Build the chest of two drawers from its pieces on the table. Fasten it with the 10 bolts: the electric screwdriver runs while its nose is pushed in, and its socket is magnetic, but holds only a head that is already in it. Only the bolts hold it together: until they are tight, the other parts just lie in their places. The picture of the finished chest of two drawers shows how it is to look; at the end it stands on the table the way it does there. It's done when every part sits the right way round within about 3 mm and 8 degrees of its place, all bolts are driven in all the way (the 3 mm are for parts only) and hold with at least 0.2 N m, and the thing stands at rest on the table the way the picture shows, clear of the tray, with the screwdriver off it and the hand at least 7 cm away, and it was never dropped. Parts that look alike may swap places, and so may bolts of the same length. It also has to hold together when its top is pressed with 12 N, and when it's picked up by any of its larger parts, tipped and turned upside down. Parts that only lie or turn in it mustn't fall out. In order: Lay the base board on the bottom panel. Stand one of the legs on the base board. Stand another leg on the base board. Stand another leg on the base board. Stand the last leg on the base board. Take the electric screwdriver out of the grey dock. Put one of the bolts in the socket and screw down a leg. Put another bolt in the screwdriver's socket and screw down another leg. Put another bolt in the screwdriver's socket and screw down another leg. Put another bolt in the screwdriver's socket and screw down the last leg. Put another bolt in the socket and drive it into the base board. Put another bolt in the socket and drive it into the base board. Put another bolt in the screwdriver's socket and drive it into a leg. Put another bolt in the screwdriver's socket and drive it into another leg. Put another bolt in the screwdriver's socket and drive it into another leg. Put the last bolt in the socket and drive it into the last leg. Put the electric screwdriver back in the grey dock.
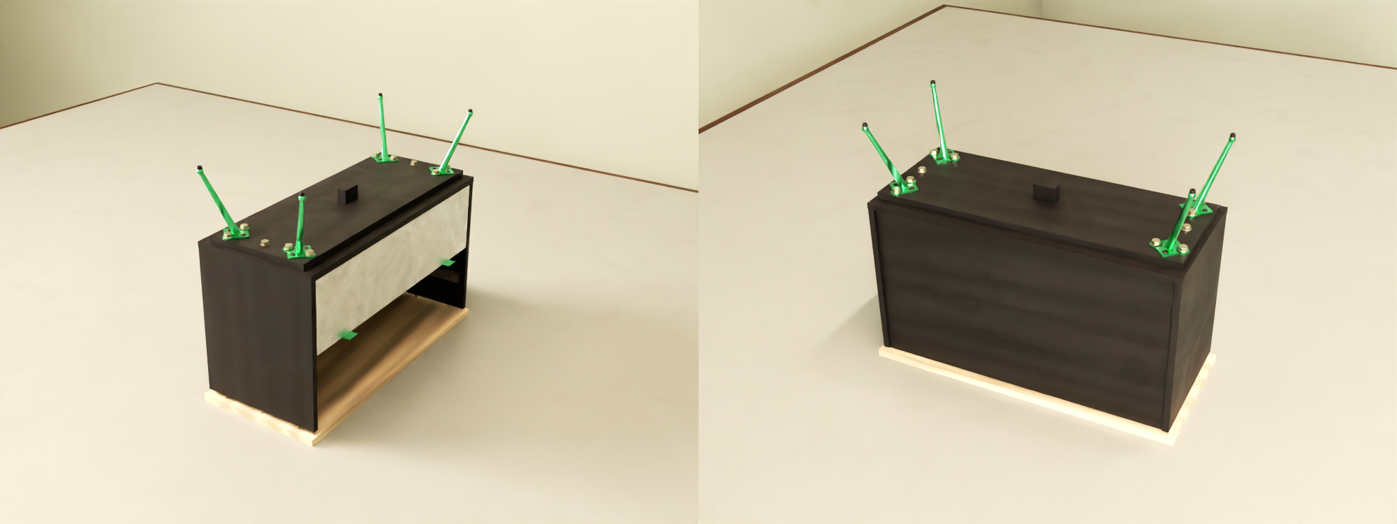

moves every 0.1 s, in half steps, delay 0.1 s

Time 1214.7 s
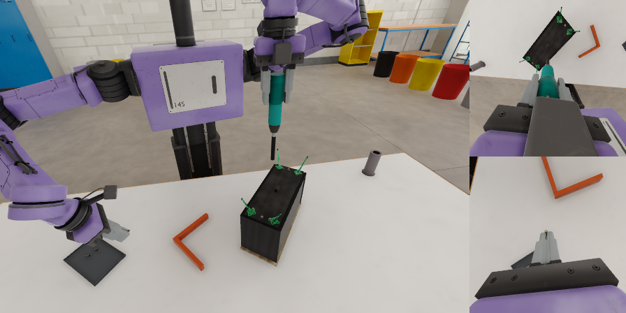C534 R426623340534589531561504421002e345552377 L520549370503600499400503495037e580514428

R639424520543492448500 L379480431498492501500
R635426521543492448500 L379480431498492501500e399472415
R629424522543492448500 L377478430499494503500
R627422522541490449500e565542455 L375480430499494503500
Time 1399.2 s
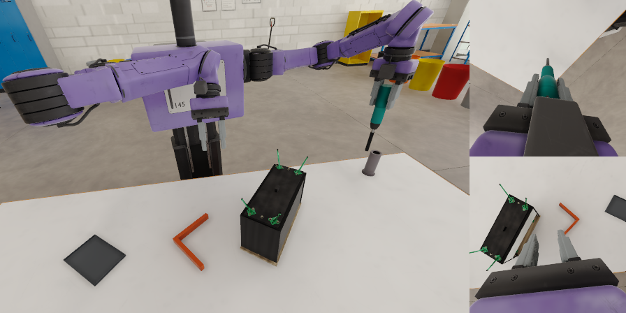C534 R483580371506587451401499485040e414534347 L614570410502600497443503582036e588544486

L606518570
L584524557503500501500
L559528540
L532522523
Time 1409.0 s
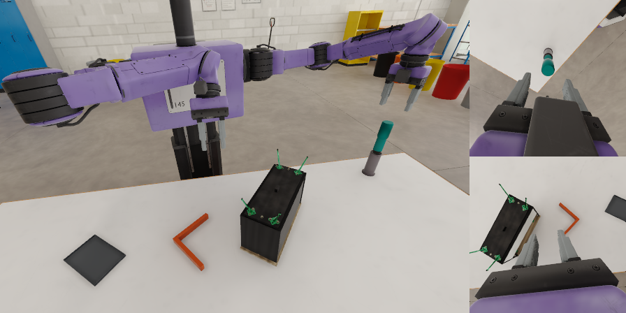C534 R483580371506587451401499485040e414533347 L635577425500600498443501582066e586545490

done
